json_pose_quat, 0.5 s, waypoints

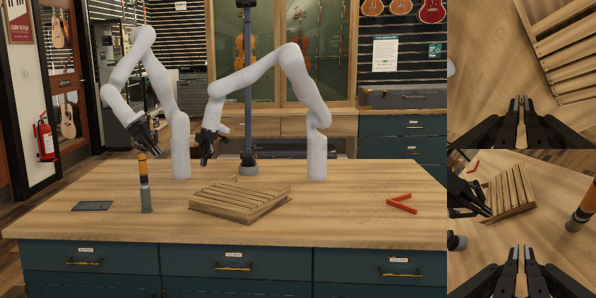R 354 -363 212, 12 63 -77, 70 -60 -38, 8. L 322 -161 158, 1 -23 -97, 84 53 -12, 6. Camera 2002 176 633, -96 -14 -24, -14 99 -4
{"right": {"position": [0.354, -0.363, 0.212], "rotation": [0.290, -0.876, -0.342, -0.180], "gripper": 0.008}, "left": {"position": [0.322, -0.161, 0.158], "rotation": [0.058, 0.472, 0.874, -0.101], "gripper": 0.006}}

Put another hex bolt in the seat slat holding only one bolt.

{"right": {"position": [0.363, -0.392, 0.222], "rotation": [0.269, -0.939, -0.166, -0.135], "gripper": 0.009}, "left": {"position": [0.327, -0.125, 0.138], "rotation": [0.013, 0.329, 0.944, -0.032], "gripper": 0.003}}
